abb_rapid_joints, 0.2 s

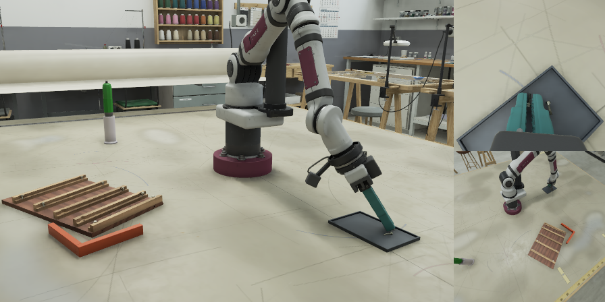R joints -84 51 102 68 34 -136, -64 489 18, -44 35 -83, 62 79 0, 6. Camera 574 1058 379, -43 -87 -26, -90 44 0
MoveAbsJ [-83.9,50.9,101.9,67.6,33.8,-135.8], vmax, fine, tool0;
g_MoveTo 6.0;

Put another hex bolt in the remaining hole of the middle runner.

MoveAbsJ [-83.9,50.5,101.9,66.9,33.9,-135.0], vmax, fine, tool0;
g_MoveTo 0.0;
